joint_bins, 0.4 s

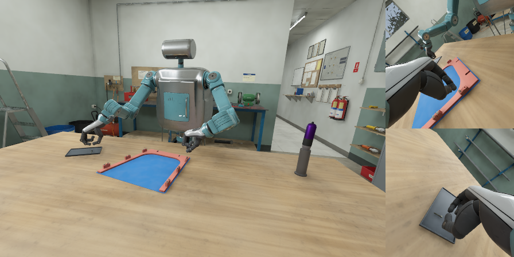R joints 48 9 -31 78 -9 -93 74, 626 -213 32, 7 5 -100, 64 -77 1, 0, tips 18 37 106, 19 57 108, 7 43 74. L joints 45 31 -9 68 85 -103 -82, 508 280 64, -4 -26 -96, -1 97 -26, 0, tips 9 -51 118, 19 -42 119, 6 -43 68. Torso joints 249. Base. Camera 1187 598 353, -89 -40 -24, -42 91 4

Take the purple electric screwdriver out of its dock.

128 128 128 128 128 128 128 0 128 128 128 128 128 128 128 128 128 138 140 118 134 145 126 140 44 131 130 128 128 124 128 128 128 128 128 128 128 128
